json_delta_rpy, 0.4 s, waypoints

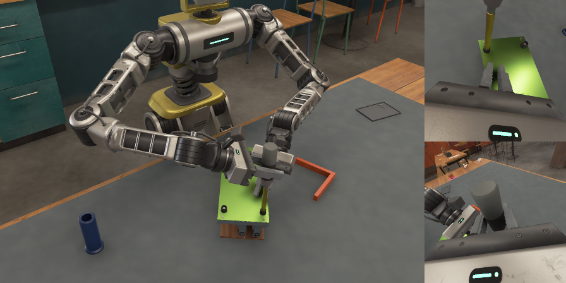R 550 -177 216, 46 82 -34, 87 -49 0, 33. L 497 -158 85, 33 -68 -66, -90 -43 0, 13. Base. Camera 998 -710 785, -64 50 -59, 61 79 1

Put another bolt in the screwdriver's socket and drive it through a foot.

{"right": {"position": {"x": 0.6, "y": 0.7, "z": -5.5}, "rotation": {"roll": 0.0, "pitch": 0.3, "yaw": 0.1}, "grip": 0.21}, "left": {"position": {"x": 0.5, "y": 0.9, "z": -5.9}, "rotation": {"roll": 0.5, "pitch": 0.1, "yaw": 0.0}}, "base": {"forward": 0.1, "left": 0.0, "turn_left": 0.0}}
